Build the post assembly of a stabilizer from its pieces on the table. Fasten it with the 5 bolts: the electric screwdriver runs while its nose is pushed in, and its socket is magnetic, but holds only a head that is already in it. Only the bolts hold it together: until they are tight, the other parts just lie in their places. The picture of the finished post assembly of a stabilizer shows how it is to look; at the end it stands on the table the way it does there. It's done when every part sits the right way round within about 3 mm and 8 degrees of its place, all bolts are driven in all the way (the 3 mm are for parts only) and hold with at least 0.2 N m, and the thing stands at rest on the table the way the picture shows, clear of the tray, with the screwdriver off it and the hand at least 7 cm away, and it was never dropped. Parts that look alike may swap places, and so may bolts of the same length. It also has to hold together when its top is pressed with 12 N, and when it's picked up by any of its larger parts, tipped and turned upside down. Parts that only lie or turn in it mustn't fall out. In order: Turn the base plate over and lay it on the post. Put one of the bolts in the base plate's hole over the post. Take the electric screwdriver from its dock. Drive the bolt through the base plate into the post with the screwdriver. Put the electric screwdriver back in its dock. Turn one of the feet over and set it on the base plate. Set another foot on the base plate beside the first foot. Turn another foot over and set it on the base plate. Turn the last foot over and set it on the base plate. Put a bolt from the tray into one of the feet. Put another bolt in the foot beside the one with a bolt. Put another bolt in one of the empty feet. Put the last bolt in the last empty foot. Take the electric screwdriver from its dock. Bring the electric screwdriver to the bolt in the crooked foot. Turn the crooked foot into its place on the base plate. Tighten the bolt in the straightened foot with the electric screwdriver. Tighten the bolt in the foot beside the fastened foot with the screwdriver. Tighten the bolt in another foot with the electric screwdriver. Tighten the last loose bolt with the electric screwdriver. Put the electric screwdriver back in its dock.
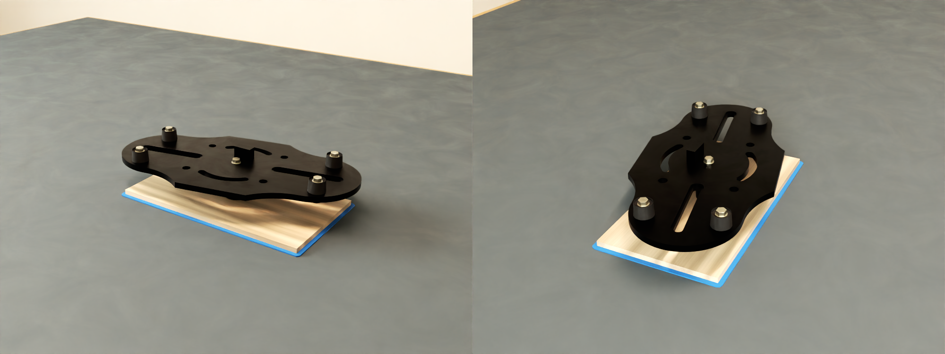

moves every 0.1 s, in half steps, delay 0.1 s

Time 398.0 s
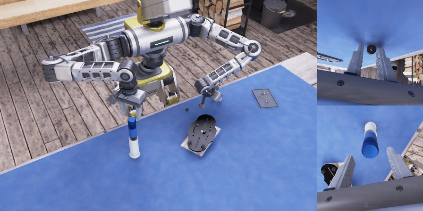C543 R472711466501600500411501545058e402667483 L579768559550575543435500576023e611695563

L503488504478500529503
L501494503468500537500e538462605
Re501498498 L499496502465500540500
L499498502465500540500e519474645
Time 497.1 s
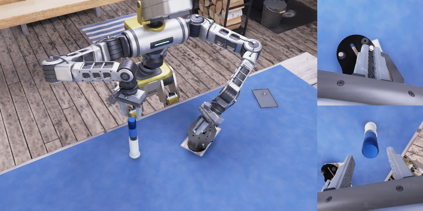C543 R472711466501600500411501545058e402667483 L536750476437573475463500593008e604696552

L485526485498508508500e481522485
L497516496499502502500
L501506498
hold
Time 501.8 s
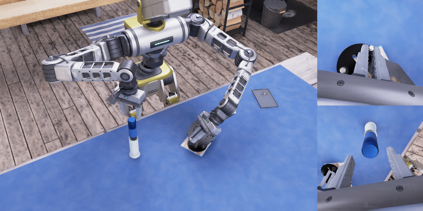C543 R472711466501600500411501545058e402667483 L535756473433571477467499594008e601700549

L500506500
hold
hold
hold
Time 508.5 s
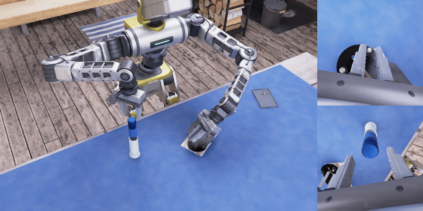C543 R472711466501600500411501545058e402667483 L536752475434572478467499594015e602698550

L550472546503506490500
L569488561503508486500e540468552
L581496569504508484500
L582498572505508482500
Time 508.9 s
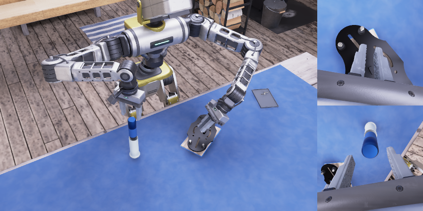C543 R472712466501600500411501545058e402667483 L549748486440578482471500596015e611692561

L582498572505510482500
L581498574505510482500e527474567
L582498575504510484500
L582500575504510484500
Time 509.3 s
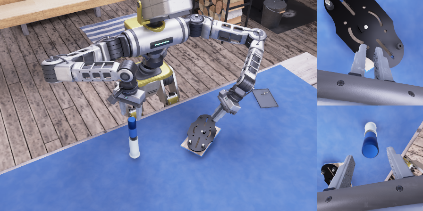C543 R472711466501600500411501545058e402667483 L566747502450586488478500598015e617687576

L581502574505508482500
L581502574503508481500e510480569
L582502575503510481500
L583502573502510483500
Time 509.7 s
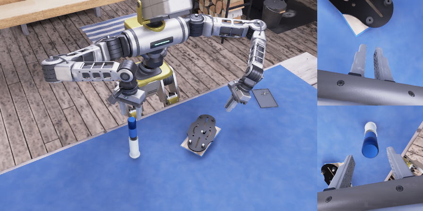C543 R472711466501600500411501545058e402667483 L584748518461592493484501599015e619683591

L582504572502508483500
L580506571502508483504
L580510571503508481500
L583512570503508481500
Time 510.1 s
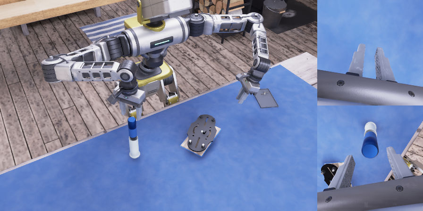C543 R472711466501600500411501545058e402667483 L601749533472596497490501600019e618683606

L584514571502510483500
L585518574502508483500
L581524574502508483500
L578530570501508482503
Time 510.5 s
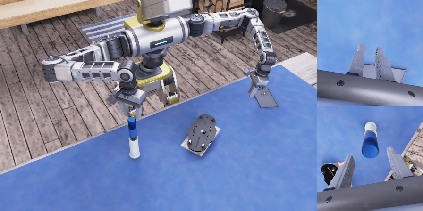C543 R472711466501600500411501545058e402667483 L619753549484599499497500600019e615682618

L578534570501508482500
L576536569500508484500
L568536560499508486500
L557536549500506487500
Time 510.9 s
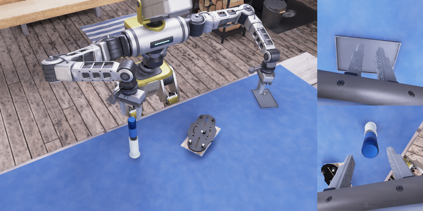C543 R472711466501600500411501545058e402667483 L635760563496600500503501600022e612682626

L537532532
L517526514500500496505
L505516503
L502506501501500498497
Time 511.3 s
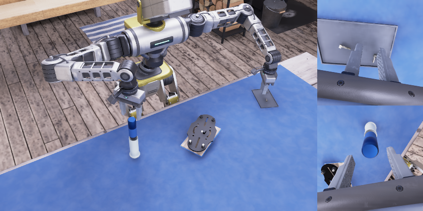C543 R472711466501600500411501545058e402667483 L640766568500600500504500600027e611682627

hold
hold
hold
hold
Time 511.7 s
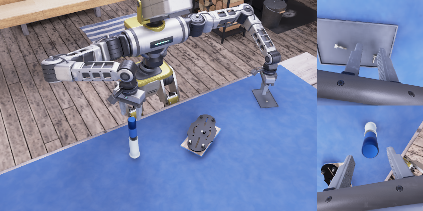C543 R472711466501600500411501545058e402667483 L640766568500600500504500600024e611682627

hold
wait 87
L502484501499500493500
L504464500498500483500
L510462503498498467500
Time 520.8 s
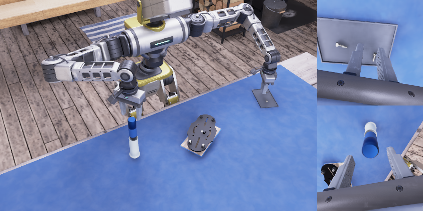C543 R472711466501600500411501545058e402667483 L640762568506600500504500600024e610681629

L514478508499498452500
L514492508499498443500
L515500506498498442500
L515504506499496443500
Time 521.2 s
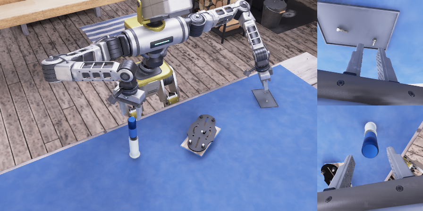C543 R472711466501600500411501545058e402667483 L643760569543590499502500600024e607680634

L515506506498496444500
L513508505499498447500
L511512506498498453500
L507518504499498465500
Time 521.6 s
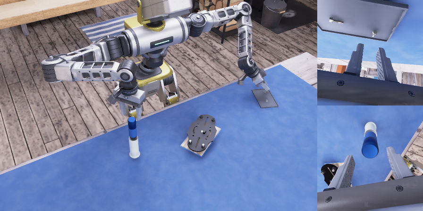C543 R472711466501600500411501545058e402667483 L646762571573568500500500600024e610682629

L505520503500500479500
L504516502500500491500
hold
hold
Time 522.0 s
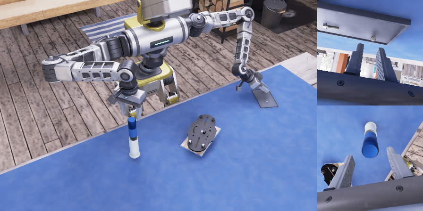C543 R472711466501600500411501545058e402667483 L647765571580561500500500600024e612685625

hold
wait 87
L500500500500500500492
L500506500
L500514500501498498500
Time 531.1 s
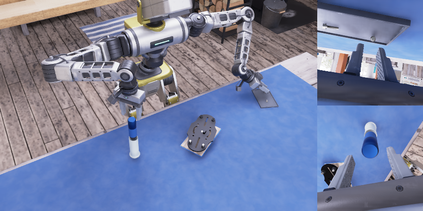C543 R472711466501600500411501545058e402667483 L647765571579561500500500600016e612685625

L500518500
L500514500
L500510500
L500508500500500500503
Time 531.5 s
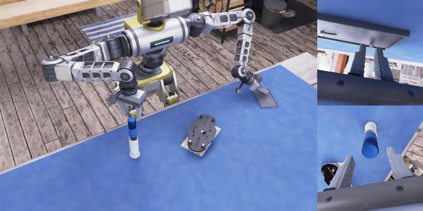C543 R472711466501600500411501545058e402667483 L647768571580560501499500600016e613687623

L500506500
hold
L500500500500500500496
L500500500500500500481
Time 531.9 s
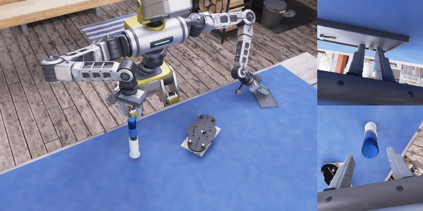C543 R472711466501600500411501545058e402667483 L647769571580560501499500600015e613687622

hold
hold
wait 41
L500494500
L498482499
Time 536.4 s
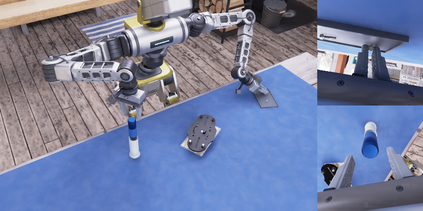C543 R472711466501600500411501545058e402667483 L647769571580560501499500600008e613687622

L491468495499500506500
L478458490500504513500
L460454478501508528500
L437460461502512542500
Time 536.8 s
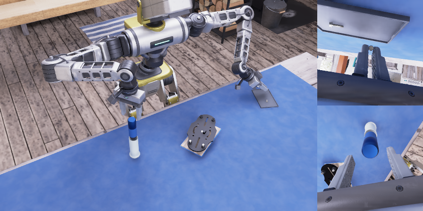C543 R472711466501600500411501545058e402667483 L642760569573568499502500600008e611683628

L420464450504516552500
L416470445504516555500
L415472447506516556500
L415474447506518556500
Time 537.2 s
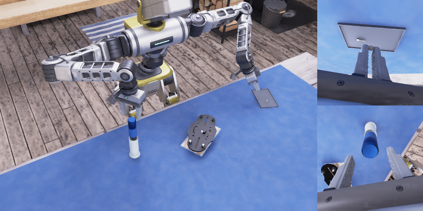C543 R472711466501600500411501545058e402667483 L625753558542591495513500599008e611681628

L415476447510520553500
L412478445512520550500
L411480447512522545500e527504430
L410484448513526543500
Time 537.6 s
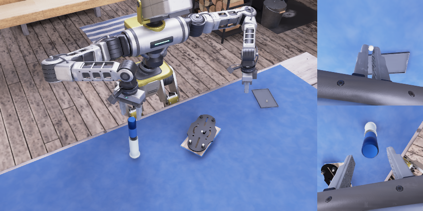C543 R472711466501600500411501545058e402666483 L606748546506600498528500596008e615683617

L410490448514528537500
L409496446514530533500e518508405
L410498444514532528500
L410498444513534526500
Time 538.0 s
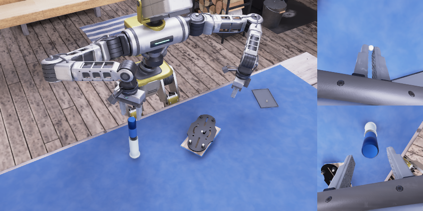C543 R472711466501600500411501545058e402666483 L584747533480597512552500586008e619684597

L409500446514536521500
L411504447511538517500e484512384
L411508449512538516500
L411508449513538514500
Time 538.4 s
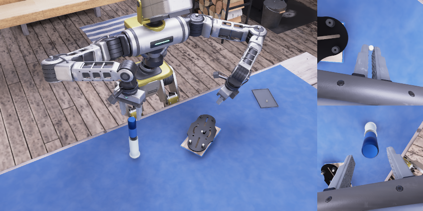C543 R472712466501600500411501545058e402667483 L568747523474593526571500570008e615688572

L417512452512534511500
L428518456510530507500
L449522468506522506500
L473524483504510502500
